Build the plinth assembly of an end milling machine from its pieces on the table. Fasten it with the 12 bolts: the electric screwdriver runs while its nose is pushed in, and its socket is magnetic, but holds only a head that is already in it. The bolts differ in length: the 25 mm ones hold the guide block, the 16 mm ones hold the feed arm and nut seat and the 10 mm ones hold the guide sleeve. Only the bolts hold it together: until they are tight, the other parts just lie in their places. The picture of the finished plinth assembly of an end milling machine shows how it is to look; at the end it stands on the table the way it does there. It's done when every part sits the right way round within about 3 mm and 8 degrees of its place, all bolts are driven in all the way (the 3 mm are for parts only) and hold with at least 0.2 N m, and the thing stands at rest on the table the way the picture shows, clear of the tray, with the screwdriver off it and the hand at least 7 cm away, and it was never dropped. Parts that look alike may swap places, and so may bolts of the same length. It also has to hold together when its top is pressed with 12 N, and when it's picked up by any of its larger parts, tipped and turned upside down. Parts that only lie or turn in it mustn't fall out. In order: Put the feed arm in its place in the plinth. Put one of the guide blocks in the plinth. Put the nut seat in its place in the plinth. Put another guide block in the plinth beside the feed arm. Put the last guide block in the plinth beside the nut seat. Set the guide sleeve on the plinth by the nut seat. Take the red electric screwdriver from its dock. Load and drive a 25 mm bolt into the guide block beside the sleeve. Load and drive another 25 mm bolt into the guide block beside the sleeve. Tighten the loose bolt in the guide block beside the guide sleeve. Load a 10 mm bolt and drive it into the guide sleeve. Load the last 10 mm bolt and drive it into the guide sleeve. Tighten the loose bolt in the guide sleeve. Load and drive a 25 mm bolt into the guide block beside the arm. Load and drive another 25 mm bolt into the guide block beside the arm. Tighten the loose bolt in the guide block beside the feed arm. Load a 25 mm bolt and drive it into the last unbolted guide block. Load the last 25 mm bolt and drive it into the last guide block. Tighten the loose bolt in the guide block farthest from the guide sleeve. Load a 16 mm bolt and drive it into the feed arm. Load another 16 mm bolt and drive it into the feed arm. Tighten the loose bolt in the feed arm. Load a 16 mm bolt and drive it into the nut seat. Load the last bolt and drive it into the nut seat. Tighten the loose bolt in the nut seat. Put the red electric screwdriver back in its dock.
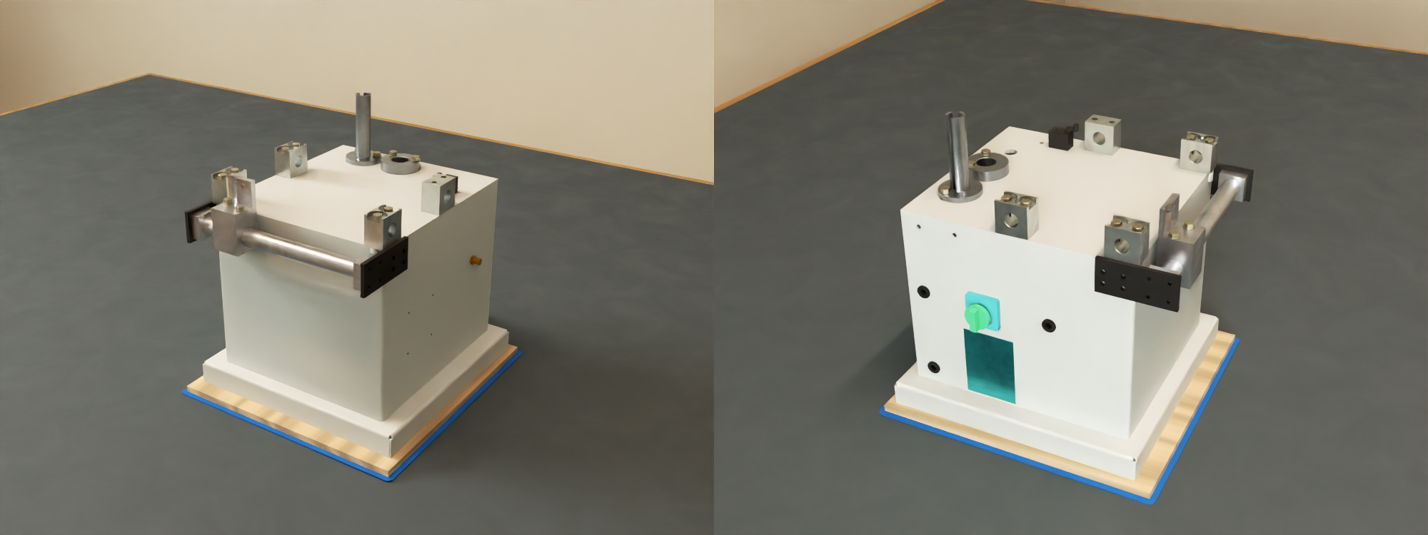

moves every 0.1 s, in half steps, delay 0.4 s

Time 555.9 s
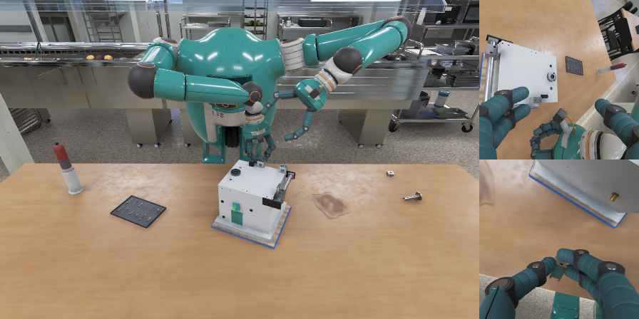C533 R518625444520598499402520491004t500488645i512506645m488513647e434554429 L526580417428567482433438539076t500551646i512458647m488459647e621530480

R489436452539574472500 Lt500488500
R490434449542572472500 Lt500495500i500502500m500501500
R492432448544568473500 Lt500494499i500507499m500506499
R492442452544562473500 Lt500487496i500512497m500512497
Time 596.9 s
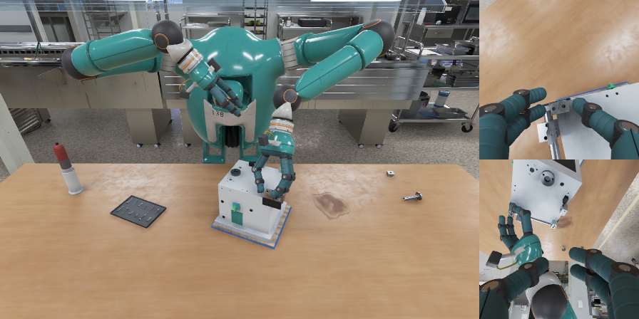C533 R497569417567574498495507600024t500479645i512520647m488521647e389547442 L519609383481584449425521563031t500525646i512477647m488477647e590529444

L579494550514484503500
L588500556515484504500t500501500e563492566
L591504557515484504500
L591504557515482504500
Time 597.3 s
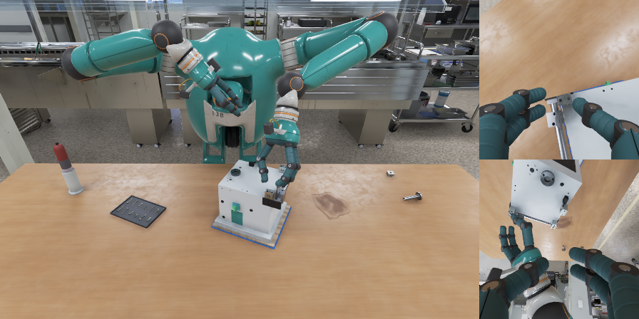C533 R497569417567574498495507600024t500479645i512520647m488521647e389546442 L523602386481585450424519562032t500525646i512476647m488476647e594525448

L593514560516482502500
L591508557516482502500
L590512555516482502500
L590516555516482502500
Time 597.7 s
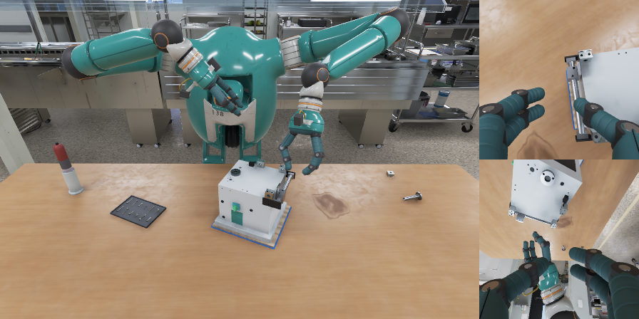C533 R497569417567574498495507600024t500479645i512520647m488521647e389546442 L543601399484589458415510552034t500526646i512475647m488475647e611524466

L588520556513480501500
L590522555513480501500
L593524553514482500500
L592524551513482498500e516520574
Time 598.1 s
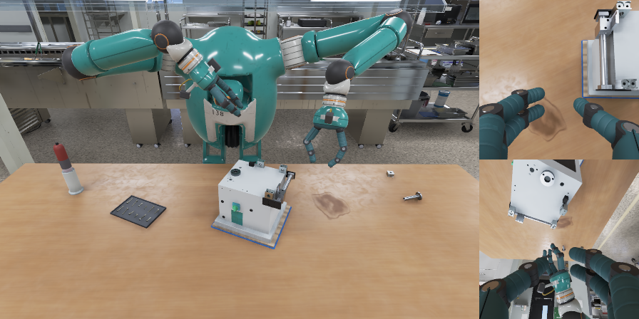C533 R497569417567574498495507600024t500479645i512520647m488521647e389546442 L563604411488593466409503541034t500526646i512475647m488475647e622527484

L588526552513482498500
L584530554512482499500
L588528552512482499500e506514563
L587534555513482498500
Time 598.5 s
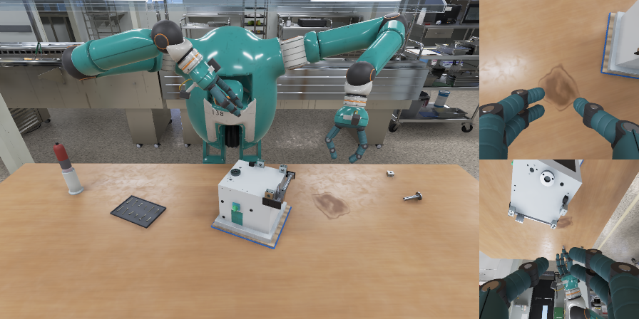C533 R497569417567574498495507600024t500479645i512520647m488521647e389546442 L583609423492596473404499528034t500526646i512475647m488475647e627531501

L586534553511482498500
L587538555512480497500
L586536549511482498500
L584538547511482498500
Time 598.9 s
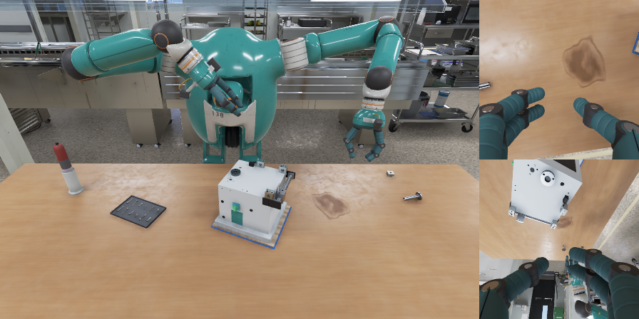C533 R497569417567574498495507600024t500479645i512520647m488521647e389546442 L600615434495598480401498516034t500526646i512475647m488475647e628533512

L583542548511482495500e498504516
L581544549511482495500
L581546549509482496500
L574546546509484496500e499486484
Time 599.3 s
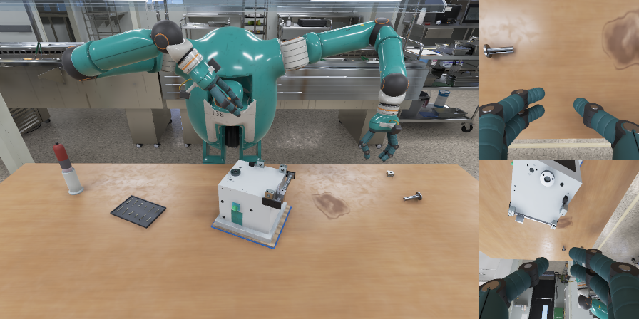C533 R497569417567574498495507600024t500479645i512520647m488521647e389546442 L618622445498599488400498502034t500526646i512475647m488475647e628535521

L564546541508486497500
L543538529505490497500e502492474
L523526513
L508516504
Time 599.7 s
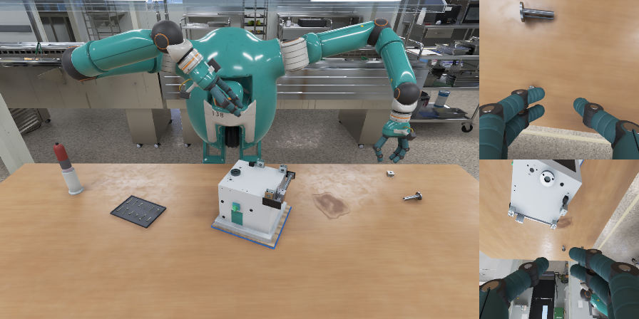C533 R497569417567574498495507600024t500479645i512520647m488521647e389546442 L638633457501600496401501487034t500526646i512475647m488475647e627534521

L501508502
hold
hold
hold
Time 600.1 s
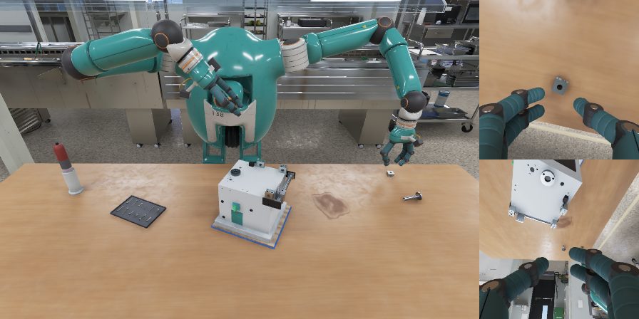C533 R497569417567574498495507600024t500479645i512520647m488521647e389546442 L646640463503600500402503481034t500526646i512475647m488475647e628533517

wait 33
L500506500
L498514501t500499500i500502500m500502500
L498524501t500497499i500503499m500503499
L500534500t500496499i500504499m500504499e503500464
L499534498t500495499
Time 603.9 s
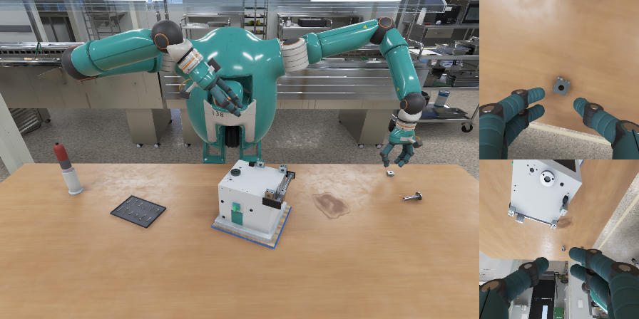C533 R497569417567574498495507600024t500479645i512520647m488521647e389546442 L646641463503600500402503482034t500526646i512475647m488475647e628533516

L500528500i500502500m500502500
L498520501t500501501i500499501m500499501
L500510500i500499501m500499501
hold
